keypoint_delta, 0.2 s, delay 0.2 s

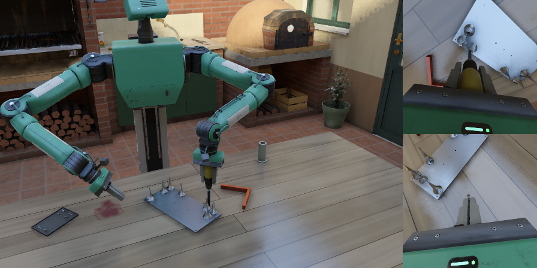R -323 775 1128, 71 71 -1, -2 0 -100, 2. L 14 734 1172, -1 100 -2, -95 0 32, 34. Base. Camera 1637, -1 42 91, 100 2 0

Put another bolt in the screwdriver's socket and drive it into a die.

R500500500499501495499501504 L500504500533501489469500511 B500500500
